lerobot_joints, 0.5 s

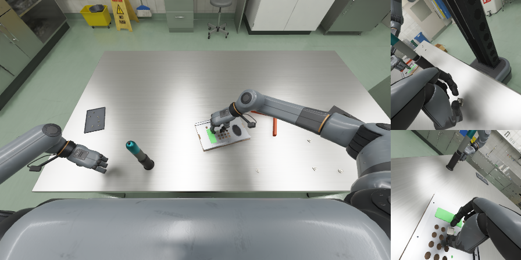R joints 42 56 -67 84 -71 49 103, 474 -109 29, 0 0 -100, -4 100 0, 9, tips 16 28 124, 25 63 125, 6 44 68, -13 41 59. L joints -24 74 -3 108 106 -75 -104, 293 412 15, 0 0 -100, 23 97 0, 1, tips 17 -33 107, 25 -59 109, 6 -43 75, -13 -40 66. Torso joints 671. Base. Head 0 60. Camera 117 0 649, 50 0 -87, 0 -100 0
{"right_j1.pos": 41.5, "right_j2.pos": 55.9, "right_j3.pos": -67.5, "right_j4.pos": 84.4, "right_j5.pos": -71.3, "right_j6.pos": 49.5, "right_j7.pos": 103.1, "right_grip.pos": 10, "right_thumb_x.pos": 15.6, "right_thumb_y.pos": 27.6, "right_thumb_z.pos": 123.7, "right_index_x.pos": 25.0, "right_index_y.pos": 63.3, "right_index_z.pos": 124.9, "right_middle_x.pos": 5.6, "right_middle_y.pos": 43.8, "right_middle_z.pos": 67.6, "right_ring_x.pos": -13.4, "right_ring_y.pos": 41.3, "right_ring_z.pos": 59.5, "left_j1.pos": -24.1, "left_j2.pos": 73.7, "left_j3.pos": -3.4, "left_j4.pos": 108.0, "left_j5.pos": 106.0, "left_j6.pos": -74.8, "left_j7.pos": -103.7, "left_grip.pos": 2, "left_thumb_x.pos": 17.0, "left_thumb_y.pos": -33.3, "left_thumb_z.pos": 107.3, "left_index_x.pos": 25.0, "left_index_y.pos": -59.0, "left_index_z.pos": 108.6, "left_middle_x.pos": 5.6, "left_middle_y.pos": -43.5, "left_middle_z.pos": 74.6, "left_ring_x.pos": -13.1, "left_ring_y.pos": -40.1, "left_ring_z.pos": 66.5, "t1.pos": 670.7, "forward.pos": 0.0, "left.pos": 0.0, "turn_left.pos": 0.0, "pan.pos": -0.1, "tilt.pos": 59.9}

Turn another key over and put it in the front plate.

{"right_j1.pos": 43.0, "right_j2.pos": 58.4, "right_j3.pos": -66.8, "right_j4.pos": 87.9, "right_j5.pos": -71.2, "right_j6.pos": 50.6, "right_j7.pos": 105.8, "right_grip.pos": 12, "right_thumb_x.pos": 16.6, "right_thumb_y.pos": 27.1, "right_thumb_z.pos": 123.7, "right_index_x.pos": 25.4, "right_index_y.pos": 66.2, "right_index_z.pos": 124.8, "right_middle_x.pos": 5.6, "right_middle_y.pos": 43.6, "right_middle_z.pos": 74.3, "right_ring_x.pos": -13.2, "right_ring_y.pos": 40.0, "right_ring_z.pos": 66.2, "left_j1.pos": -24.1, "left_j2.pos": 73.7, "left_j3.pos": -3.4, "left_j4.pos": 108.0, "left_j5.pos": 106.0, "left_j6.pos": -74.8, "left_j7.pos": -103.7, "left_grip.pos": 2, "left_thumb_x.pos": 16.9, "left_thumb_y.pos": -33.2, "left_thumb_z.pos": 107.3, "left_index_x.pos": 24.8, "left_index_y.pos": -58.9, "left_index_z.pos": 108.6, "left_middle_x.pos": 5.6, "left_middle_y.pos": -43.5, "left_middle_z.pos": 74.7, "left_ring_x.pos": -13.1, "left_ring_y.pos": -40.1, "left_ring_z.pos": 66.6, "t1.pos": 670.7, "forward.pos": 0.0, "left.pos": 0.0, "turn_left.pos": 0.0, "pan.pos": -0.2, "tilt.pos": 59.9}
